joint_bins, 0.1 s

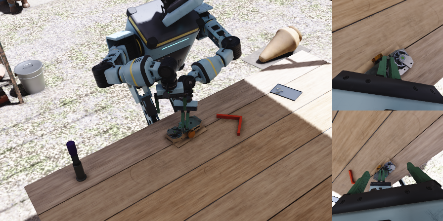R joints 137 47 -89 86 -80 103 71, 556 -302 267, 0 0 -100, -51 -86 0, 104. L joints 119 -7 -101 85 61 -58 59, 498 -197 77, 38 -38 -84, -70 -72 1, 8. Torso joints 359. Base. Camera 1666 -995 1288, -67 40 -62, 57 82 -8

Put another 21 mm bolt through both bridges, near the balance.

128 128 128 128 128 128 128 240 128 128 127 129 127 128 129 1 128 128 128 128
